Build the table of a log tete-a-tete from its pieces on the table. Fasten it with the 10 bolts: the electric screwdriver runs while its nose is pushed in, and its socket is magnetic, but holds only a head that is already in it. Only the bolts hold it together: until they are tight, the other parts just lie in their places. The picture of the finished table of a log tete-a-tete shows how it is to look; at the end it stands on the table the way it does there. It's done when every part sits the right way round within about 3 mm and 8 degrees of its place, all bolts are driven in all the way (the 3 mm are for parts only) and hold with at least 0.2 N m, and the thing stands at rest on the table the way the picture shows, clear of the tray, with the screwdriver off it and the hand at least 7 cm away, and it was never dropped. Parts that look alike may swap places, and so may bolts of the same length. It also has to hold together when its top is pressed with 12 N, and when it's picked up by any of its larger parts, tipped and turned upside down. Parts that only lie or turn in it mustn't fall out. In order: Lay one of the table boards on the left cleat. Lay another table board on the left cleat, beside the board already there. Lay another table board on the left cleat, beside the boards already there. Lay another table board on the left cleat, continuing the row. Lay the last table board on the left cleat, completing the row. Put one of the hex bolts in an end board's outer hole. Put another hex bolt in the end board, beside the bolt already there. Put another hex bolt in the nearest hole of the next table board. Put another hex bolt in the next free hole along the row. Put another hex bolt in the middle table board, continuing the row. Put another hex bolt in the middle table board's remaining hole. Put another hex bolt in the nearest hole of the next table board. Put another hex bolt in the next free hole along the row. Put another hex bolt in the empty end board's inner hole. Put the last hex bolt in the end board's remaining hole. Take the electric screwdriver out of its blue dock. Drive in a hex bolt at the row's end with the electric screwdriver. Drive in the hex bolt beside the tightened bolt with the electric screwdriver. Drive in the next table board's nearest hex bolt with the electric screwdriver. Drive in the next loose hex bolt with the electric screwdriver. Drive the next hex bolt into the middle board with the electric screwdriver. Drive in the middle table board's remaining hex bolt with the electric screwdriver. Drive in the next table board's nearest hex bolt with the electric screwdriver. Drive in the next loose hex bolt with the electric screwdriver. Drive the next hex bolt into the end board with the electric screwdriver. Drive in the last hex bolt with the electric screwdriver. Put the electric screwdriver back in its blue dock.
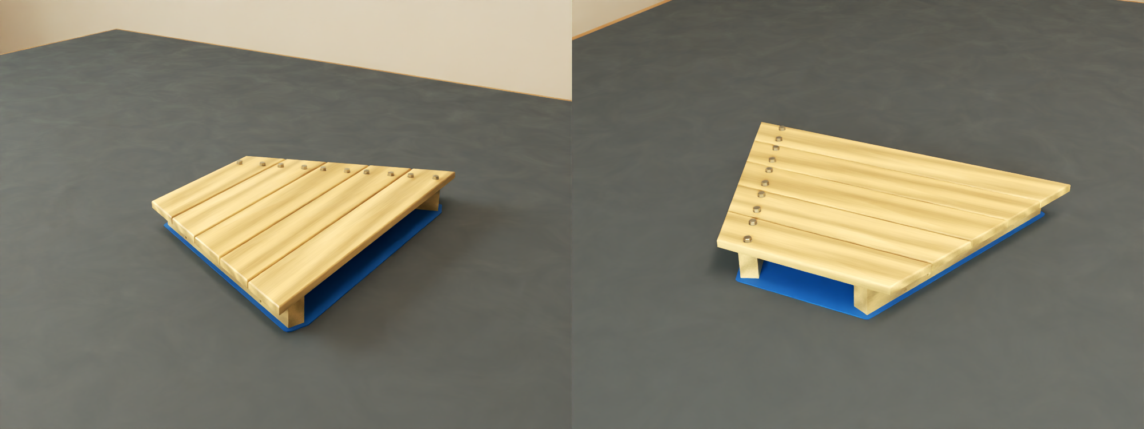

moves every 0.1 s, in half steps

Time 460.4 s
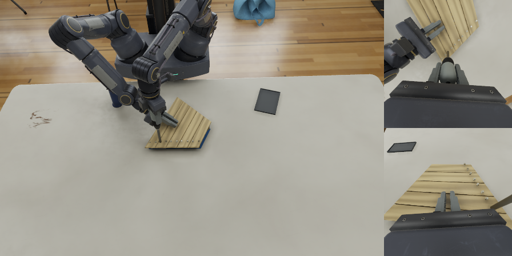C551 R476745451580557481476500403010e384650480 L461711429500600500559500419033e500630493

hold
hold
hold
hold
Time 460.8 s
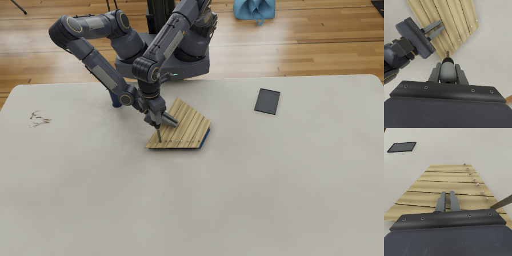C551 R476745451580557481476500403010e384650480 L461712429500600500559500419033e500630493

hold
L501512502
hold
hold
